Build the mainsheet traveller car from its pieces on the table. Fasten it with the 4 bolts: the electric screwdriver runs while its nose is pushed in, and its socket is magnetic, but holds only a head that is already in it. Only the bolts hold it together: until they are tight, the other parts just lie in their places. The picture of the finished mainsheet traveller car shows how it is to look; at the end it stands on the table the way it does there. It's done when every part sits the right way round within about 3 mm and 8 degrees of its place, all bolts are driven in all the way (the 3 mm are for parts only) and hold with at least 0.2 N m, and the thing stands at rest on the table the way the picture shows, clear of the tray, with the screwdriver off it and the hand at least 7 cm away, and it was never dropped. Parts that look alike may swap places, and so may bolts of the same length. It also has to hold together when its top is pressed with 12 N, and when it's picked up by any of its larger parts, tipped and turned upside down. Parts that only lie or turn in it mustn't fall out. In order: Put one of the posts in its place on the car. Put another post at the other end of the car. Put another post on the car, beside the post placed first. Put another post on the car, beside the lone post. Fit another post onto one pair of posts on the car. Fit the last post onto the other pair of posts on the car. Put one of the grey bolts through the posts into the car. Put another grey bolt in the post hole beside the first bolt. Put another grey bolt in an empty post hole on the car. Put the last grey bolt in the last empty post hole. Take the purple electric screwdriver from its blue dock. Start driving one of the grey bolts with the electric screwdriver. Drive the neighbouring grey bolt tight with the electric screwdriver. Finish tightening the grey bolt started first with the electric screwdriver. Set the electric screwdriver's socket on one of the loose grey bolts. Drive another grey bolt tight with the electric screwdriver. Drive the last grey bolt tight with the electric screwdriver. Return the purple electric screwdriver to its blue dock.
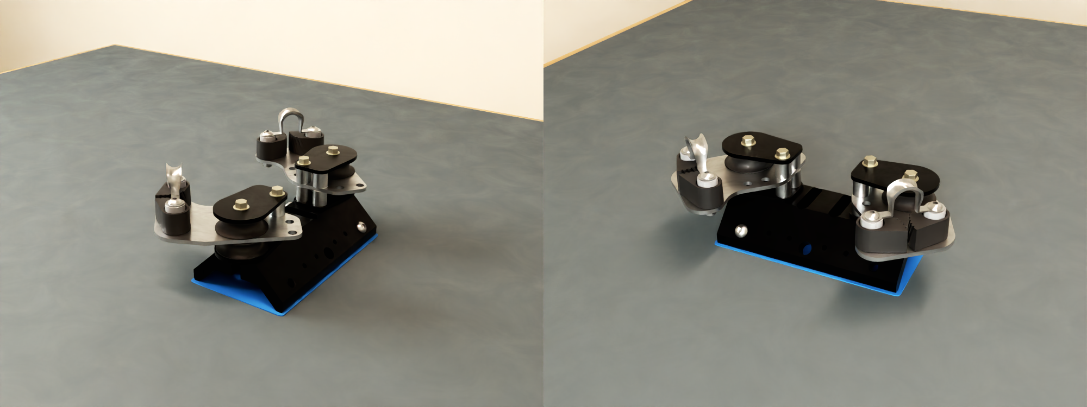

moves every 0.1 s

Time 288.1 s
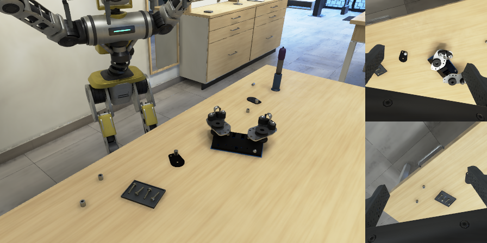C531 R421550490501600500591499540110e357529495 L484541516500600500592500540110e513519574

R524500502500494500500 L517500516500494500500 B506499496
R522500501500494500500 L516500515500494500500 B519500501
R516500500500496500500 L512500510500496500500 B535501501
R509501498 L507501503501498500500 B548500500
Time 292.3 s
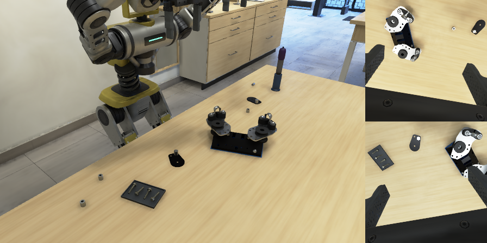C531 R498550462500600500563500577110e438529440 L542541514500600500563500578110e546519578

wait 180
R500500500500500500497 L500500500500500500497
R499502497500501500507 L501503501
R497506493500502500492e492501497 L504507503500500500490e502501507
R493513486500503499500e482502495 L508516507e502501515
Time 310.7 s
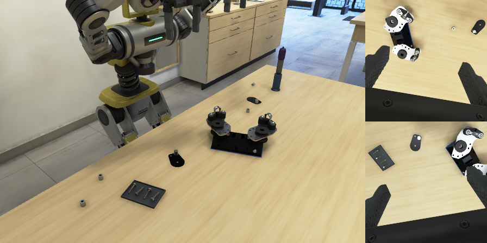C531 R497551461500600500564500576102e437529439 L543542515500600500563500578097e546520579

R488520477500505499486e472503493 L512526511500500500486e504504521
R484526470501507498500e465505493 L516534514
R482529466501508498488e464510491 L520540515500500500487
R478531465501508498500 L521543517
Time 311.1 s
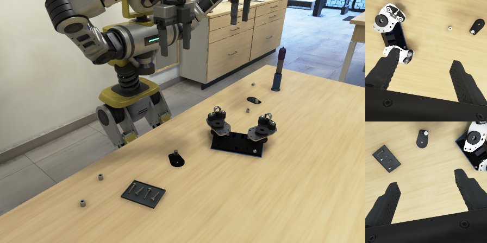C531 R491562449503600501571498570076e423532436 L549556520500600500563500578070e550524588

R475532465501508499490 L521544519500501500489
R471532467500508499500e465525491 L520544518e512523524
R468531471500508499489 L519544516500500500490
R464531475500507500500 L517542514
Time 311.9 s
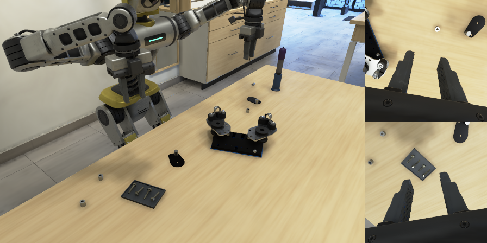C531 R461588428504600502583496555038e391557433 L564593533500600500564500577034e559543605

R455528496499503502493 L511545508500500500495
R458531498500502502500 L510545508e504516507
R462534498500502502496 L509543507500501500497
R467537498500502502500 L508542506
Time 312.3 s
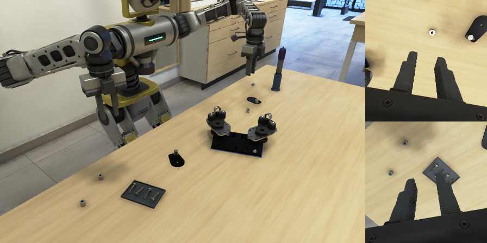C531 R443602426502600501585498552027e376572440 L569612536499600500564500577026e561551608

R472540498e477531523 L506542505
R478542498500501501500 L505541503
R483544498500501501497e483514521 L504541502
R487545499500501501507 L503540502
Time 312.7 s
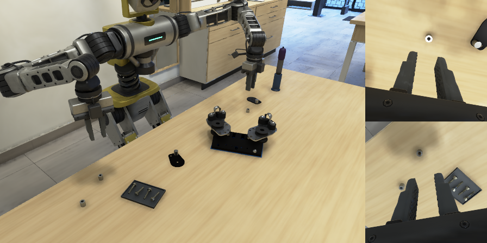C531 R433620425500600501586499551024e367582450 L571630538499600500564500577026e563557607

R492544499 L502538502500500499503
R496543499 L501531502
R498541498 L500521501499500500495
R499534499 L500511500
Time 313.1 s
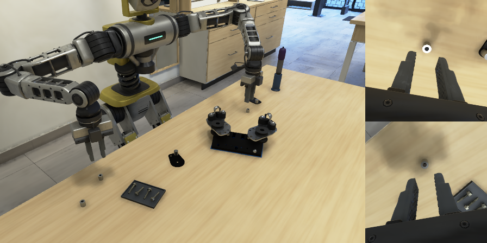C531 R430639425500600501586500550024e364582453 L571644539500600500564500577024e564562605

R500523499 L500504500
R500512499
R500504500
hold
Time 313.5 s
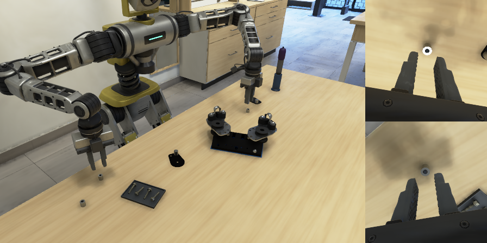C531 R430645424500600501586499550024e364581453 L571645539500600500564500577024e564562605

hold
hold
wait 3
R500502500
R500505499
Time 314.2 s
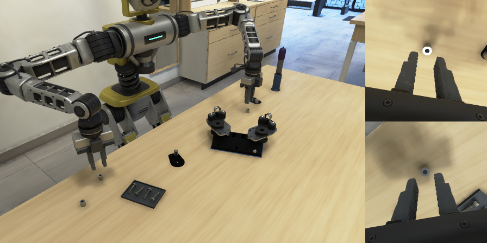C531 R430646425500600501587499550024e364581453 L571645539500600500564500577024e564562605

R499510499e501494498
R499516499
R499519500e503490494
R500517500
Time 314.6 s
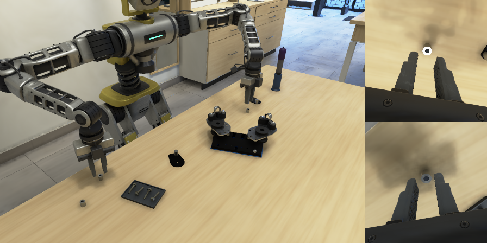C531 R430652424500600501587500550024e366578451 L571645539500600500564500577024e564562605

R500513500
R501509499e503494496
R500506500 Le500500499
Re501497498
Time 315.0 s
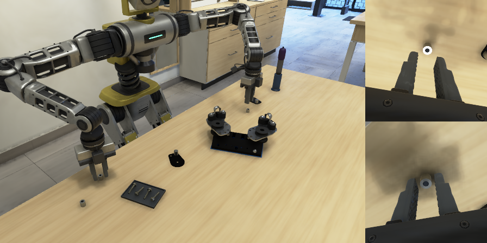C531 R430656424500600501587500550024e367577449 L571645539500600500564500577024e564561605

hold
hold
R500500500499500500476
hold
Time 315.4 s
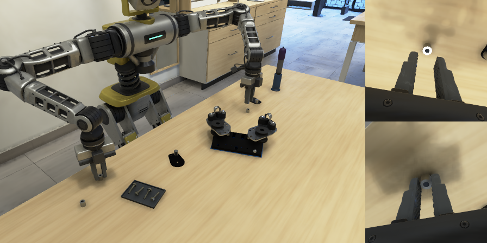C531 R430656424500600500587500550014e367576449 L571645539500600500564500577024e564562605

hold
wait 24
R500499500
R500494500
R502485501
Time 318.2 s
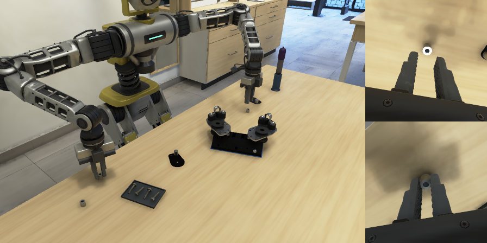C531 R430654424500600500587500550014e367576449 L571645539500600500564500577024e564562605

R505474502e497496503
R510466504501501499500 Le500502500
R521466511e506496492
R531472517501501499500
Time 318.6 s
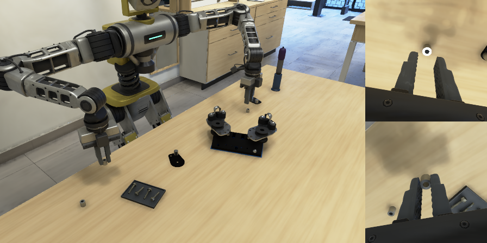C531 R437640428502600500587498549014e367576449 L571645539500600500564500577024e564562605

R539481521501501498500
R543490522502501497500
R545493524502501497500
R545494525502502497500
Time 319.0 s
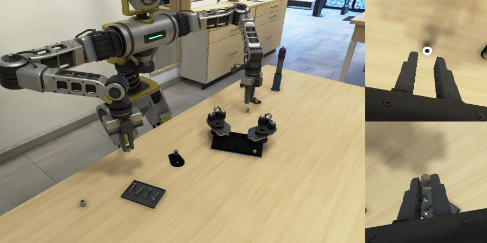C531 R455636438505600503588495548014e379570438 L571645539500600500564500577024e564562605

R545495525501502497500
R545495524501501497500
R545494524502501497500
R545494523502501497500
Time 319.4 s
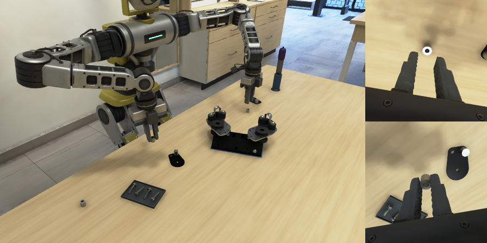C531 R474633448508600505589491545014e399565428 L571645539500600500564500577024e564562605

R545494524501501497500
R545494524501502497500
R546493524501502497500
R545493523502501497500e549492500
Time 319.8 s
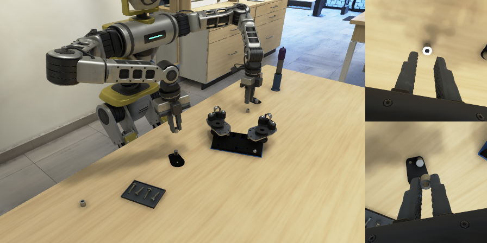C531 R494631458512599506589487543014e421562424 L571645539500600500564500577024e564562605

R545493524502501497500
R544493524501501497500
R544494524501501497500
R544493524501501497500
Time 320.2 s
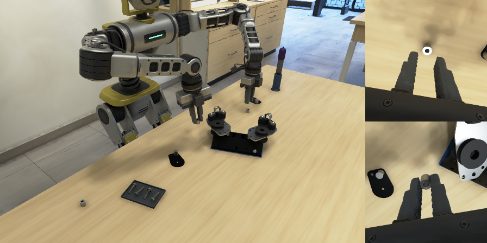C531 R513628469515599507589483541014e441560427 L571645539500600500564500577024e564561605

R543492524501502497500e540496515
R539494522501502497500
R529502516501501497500
R518510510
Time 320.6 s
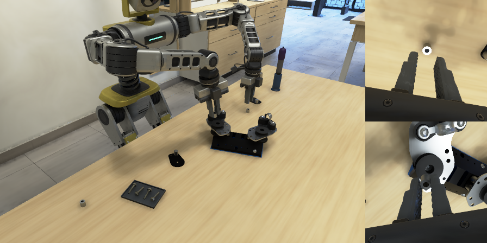C531 R527627477519598508590479539014e457560433 L571645539500600500564500577024e564563605

R508513504
R503511502
R501506500
hold
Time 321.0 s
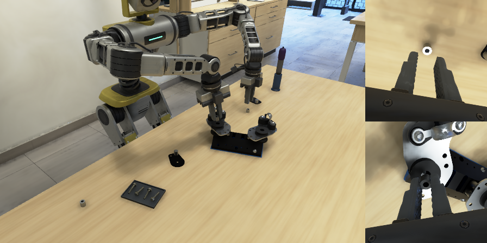C531 R529631478519598508589479539014e459562434 L571645539500600500564500577024e564562605

hold
R499500500
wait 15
R501501500
R502503500
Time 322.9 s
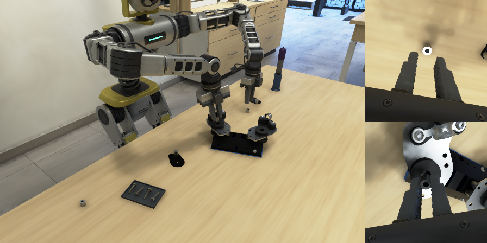C531 R529631478519598509589479539014e459562434 L571645539500600500564500577024e564562605

R502505500
R502506500
R502505500
R502504500
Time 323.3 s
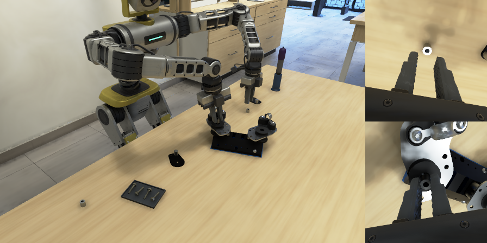C531 R530633478519598509589479539014e460563435 L571645539500600500564500577024e564563605

R501503500
R500503500
hold
R499501500
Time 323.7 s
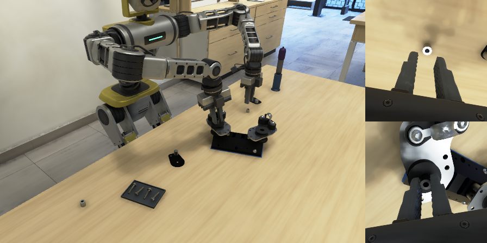C531 R530635478519598508589479539014e460564435 L571645539500600500564500577024e564563605

R499501500
R499501500
R499501500499500501500
R500501500498500505500
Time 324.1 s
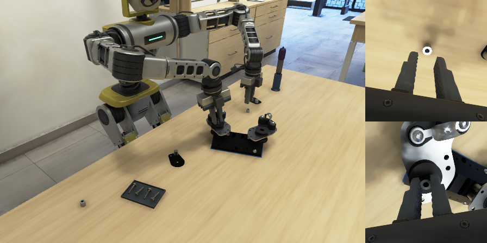C531 R529635478518598508590480540014e460564435 L571645539500600500564500577024e564562605

R500501500496500509500
R501501500495500511500
R501501500496500510500
R501502500497500507500
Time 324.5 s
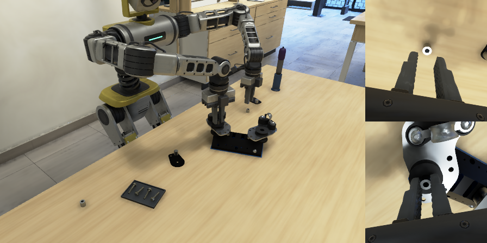C531 R530635478504600502591496540014e467563440 L571645539500600500564500577024e564563605

R501502501498500505500
R500502501
R500502500
R500502500
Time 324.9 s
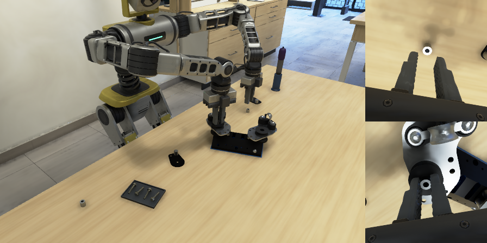C531 R530636478500600500591500540014e470563442 L571645539500600500564500577024e564562605

hold
hold
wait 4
R501500500499500500515
R501500500499500500510
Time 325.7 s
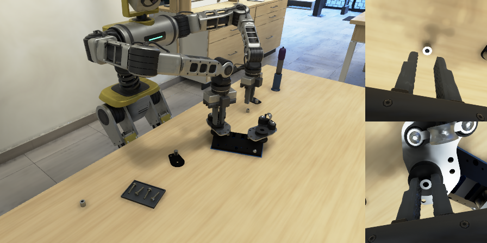C531 R530636478500600500591500541029e470564442 L571645539500600500564500577024e564562605

R500500500500500500500
hold
hold
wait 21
L500502500
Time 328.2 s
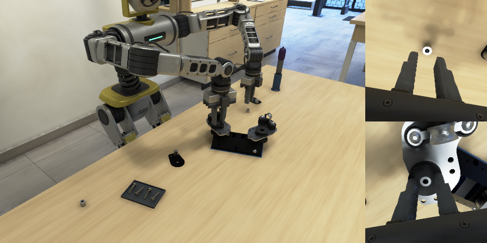C531 R530636478500600500591500540024e470564442 L571645539500600500564500577024e564563605

L501506499
L501512499
L501517500
L501519501
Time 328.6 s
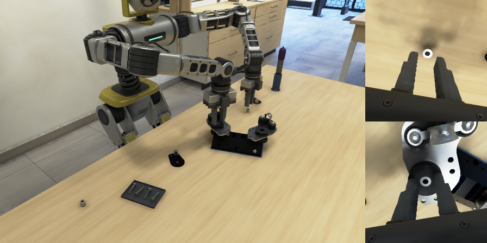C531 R530636478500600500591500540024e470564442 L572649538500600500564500577024e565564604

L501516500
L500512500
L499509500
L499506501
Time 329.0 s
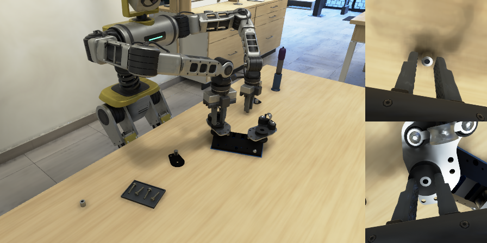C531 R530636478500600500591500540024e470564442 L572655539500600500564500577024e565567602

hold
hold
L500500500500499500476
hold
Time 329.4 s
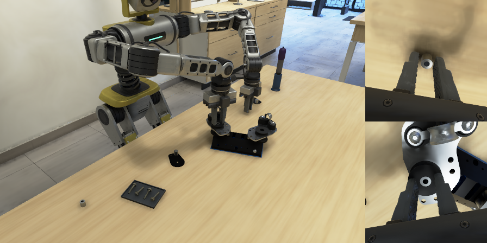C531 R530636478500600500591500540024e470564442 L572656539500600500564500577014e565567602

hold
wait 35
R500497500 L500497500
R501492500 L500491499
R498486498500502500500 L501482498
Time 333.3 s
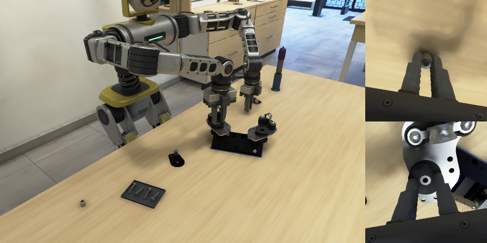C531 R530635478500600500591500540024e470563442 L572654538500600500564500577014e565566603

R490483493500506500500 L501469496
R481485487500511500500e480486487 L501458491501501499500
R472492479500517500500 L500452485
R464500472500523500500 L499454476502501499500
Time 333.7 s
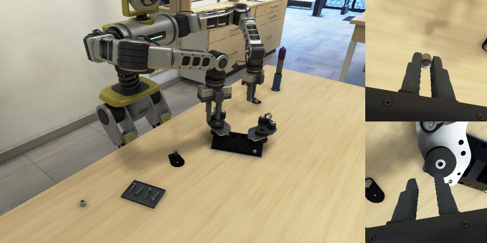C531 R523629473501600500597500526024e462558437 L572638535501600500564499577014e564560603

R459506467500526500500 L498460466503501498500
R457506466501527500500 L498467458503502497500
R457505465501527501500 L498477453503502497500
R456504466500527501500e450499487 L497484450503502497500
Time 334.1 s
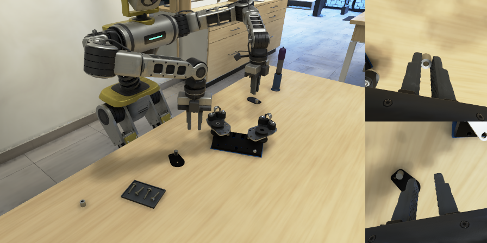C531 R505631458501600500599499486024e442559428 L571623518504600505566494575014e565553586

R456505467500527501500 L497488447503502497500
R456505467500527500500 L498490446503502497500
R457504467500527500500 L498491446503502497500
R457503467500527500500 L498491447503503496500
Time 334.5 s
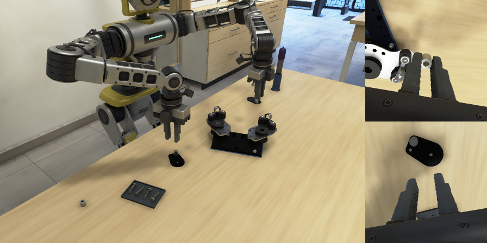C531 R486633444501600500586499448024e418560425 L570619495508599510568487572014e561552561

R457504468500527501500 L497493447502503496500
R457505468500527501500 L497497449502502497500
R458504469500527501500 L498505456502502497500
R458503469500528501500 L499513465502502497500
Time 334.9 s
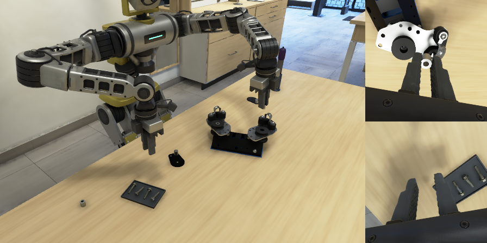C531 R468635430500600501558500419024e397565428 L569617474512598513570482569014e549557537

R459503468499528500500 L500521476
R458504467499527500500 L501525486
R457504468500527500500 L502525493
R457503468500527500500 L501521497500500499500
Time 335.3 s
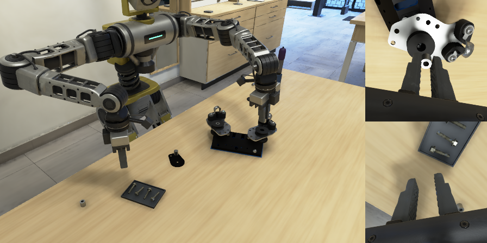C531 R450636416501600500520500402024e381570436 L569627467514598514570480569014e541565528

R456504467500527501500e477511517 L500517499
R457505467500526501500 L500512500
R461505469500525500500 L501506500
R467509474500522500500
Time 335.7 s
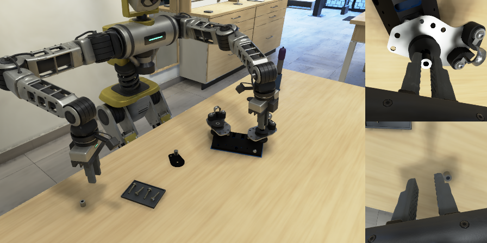C531 R432638402501600501481501402024e373573443 L569632466515598515570479569014e540569527

R476520481500515501500
R485527488499509501500
R494524494499504500500
R498516498 L500500500
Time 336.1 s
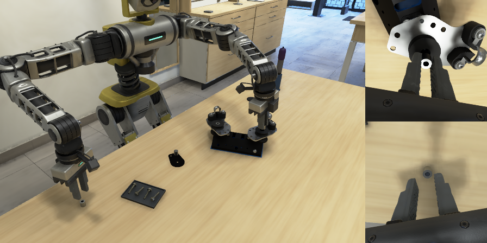C531 R425648396500600500466501406024e373573443 L569632466515598515570479569014e540569527

R500507500
hold
hold
hold
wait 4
